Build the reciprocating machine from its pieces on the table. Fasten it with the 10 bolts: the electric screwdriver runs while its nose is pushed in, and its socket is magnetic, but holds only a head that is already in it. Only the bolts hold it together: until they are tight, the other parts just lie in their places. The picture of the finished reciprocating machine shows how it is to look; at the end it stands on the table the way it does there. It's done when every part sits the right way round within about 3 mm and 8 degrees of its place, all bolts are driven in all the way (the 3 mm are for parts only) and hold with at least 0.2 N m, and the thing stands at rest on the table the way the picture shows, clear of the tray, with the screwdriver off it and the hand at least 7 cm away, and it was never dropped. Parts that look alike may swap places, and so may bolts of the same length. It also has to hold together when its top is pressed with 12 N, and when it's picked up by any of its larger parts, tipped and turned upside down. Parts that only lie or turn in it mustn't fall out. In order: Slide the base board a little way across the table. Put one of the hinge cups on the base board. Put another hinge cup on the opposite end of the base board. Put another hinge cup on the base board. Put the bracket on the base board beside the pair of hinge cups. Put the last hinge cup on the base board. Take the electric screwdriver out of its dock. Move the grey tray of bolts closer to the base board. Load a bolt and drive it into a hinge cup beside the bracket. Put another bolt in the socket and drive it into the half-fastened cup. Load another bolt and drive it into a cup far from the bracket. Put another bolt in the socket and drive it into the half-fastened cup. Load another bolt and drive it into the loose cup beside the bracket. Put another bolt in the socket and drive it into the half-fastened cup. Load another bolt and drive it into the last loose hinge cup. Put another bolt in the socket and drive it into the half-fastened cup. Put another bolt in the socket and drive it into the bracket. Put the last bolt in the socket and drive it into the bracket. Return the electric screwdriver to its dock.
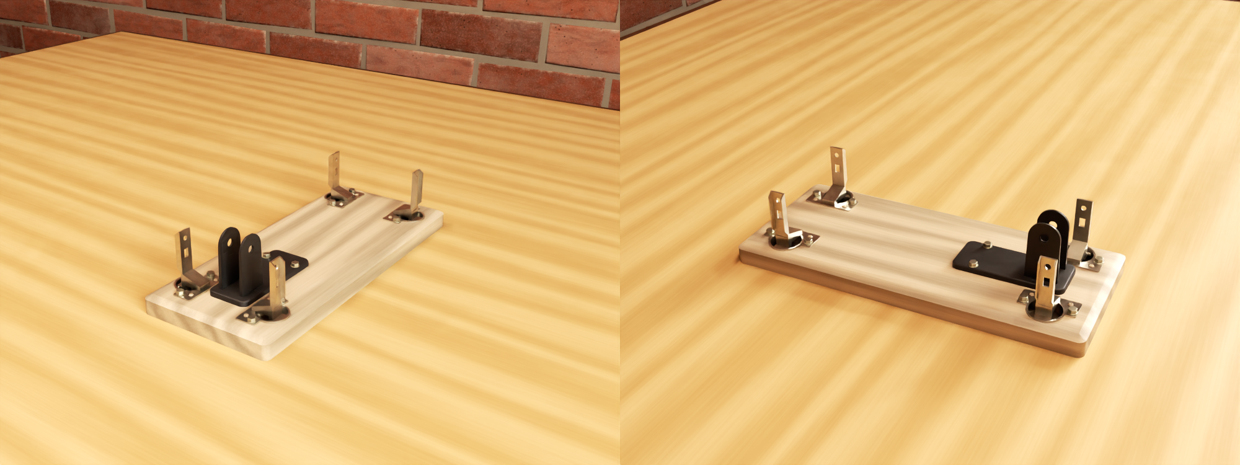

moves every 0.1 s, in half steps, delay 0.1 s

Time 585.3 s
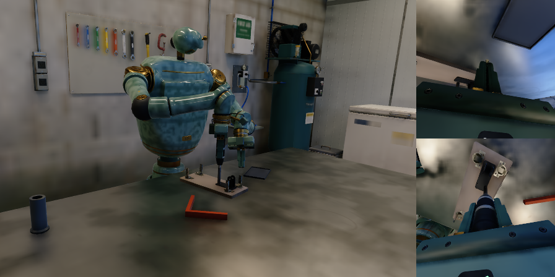C512 R515577536500600501494501400033e443533534 L539598570502589454594482470002e556569662

L468494488484570457500
L470494487483570453500
R498508501 L468492488483568451500
L468492488484566448500
L468490488484564446500
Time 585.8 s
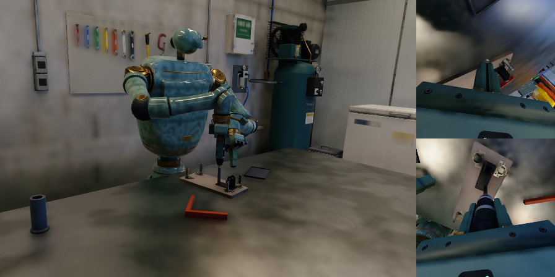C512 R515578536500600500494500400033e443533534 L530596566502578437532440427002e561565663

L468492488485562444500
R498508501 L468494488484560442500
L468494488484558440500
L468494488483556438500
L466492490485554436500
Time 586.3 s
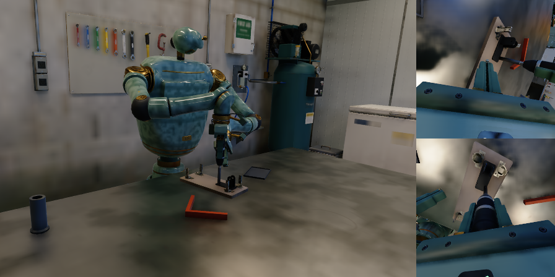C512 R515578536500600500494500400033e443533534 L522594563503567426461433437002e564561661

L466492490484552434500
L468492490484550434500
L468494490486546433500
L473502491488538439500
L477516492489530451500
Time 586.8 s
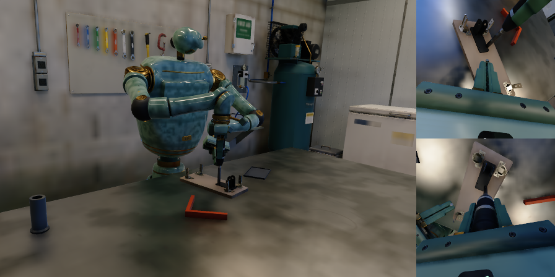C512 R515578536500600500494500400033e443533535 L513592560503554416407471479002e566555653

L482530496493522465500
L489542499495514481500
L496548501497506490500
L500542500
L500528500
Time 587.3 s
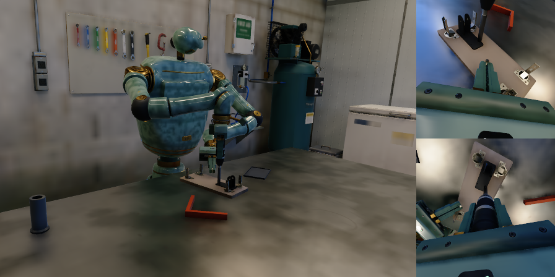C512 R515578536500600500494500400033e443533534 L509601559502547412400500498002e563556650

L498516501
L498510501
R500508500
hold
hold
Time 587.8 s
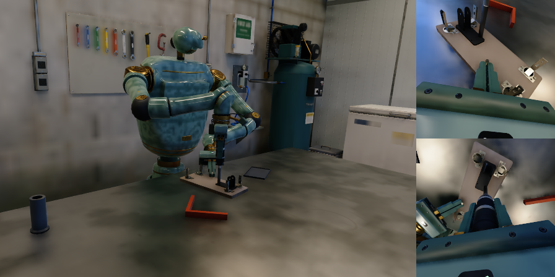C512 R515578536500600500494500400033e443533535 L509604559502546411400501498002e561558651

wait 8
R498504501
R498500501
R498494501
R498484501
R498468501 L498506501
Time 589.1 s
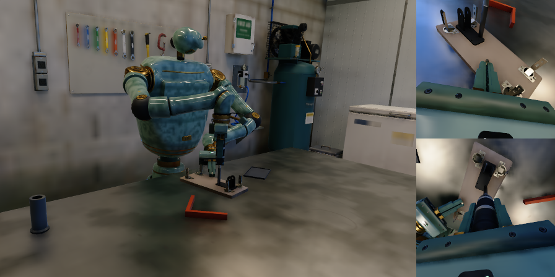C512 R515577536500600500494500400033e443532534 L509604559502546411400500498002e561558651

R498448501e505472495 L498500501
R501436504 L500488500
R504430507 L504468499498500501500
R507430517 L516454500490498501500
R514438529 L533448501479494499500
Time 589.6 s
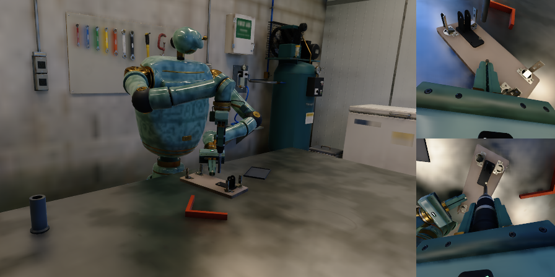C512 R515564536500600500494500400033e444524533 L510601558502547412400500498002e563556651

R522450544 L548448502470492498500
R529460561 L556456501466490497500e519504538
R530468566 L552468501468492498500
R525472562 L539478500475494498500
R520476551 L523486502483496498500
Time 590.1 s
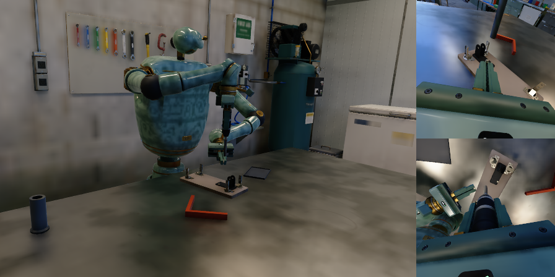C512 R521551549499600500494500400033e453513534 L522589558509524403400500491002e568556659

R512482536e522492511 L509494502
R508488523
hold
hold
hold
